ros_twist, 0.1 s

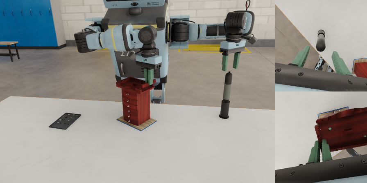R 440 124 226, 0 0 -100, -52 -86 0, 7. L 308 486 263, 0 0 -100, 64 -77 0, 62. Base. Camera 1378 272 575, -90 -19 -38, -20 98 -4

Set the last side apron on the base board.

right_twist: {linear: {x: -0.003, y: -0.016, z: -0.046}, angular: {x: 0.00, y: 0.00, z: 0.00}}
right_gripper: {position: 0.000}
left_twist: {linear: {x: 0.000, y: 0.000, z: 0.000}, angular: {x: 0.00, y: 0.00, z: 0.00}}
left_gripper: {position: 0.062}
cmd_vel: {linear: {x: 0.000, y: 0.000}, angular: {z: 0.00}}
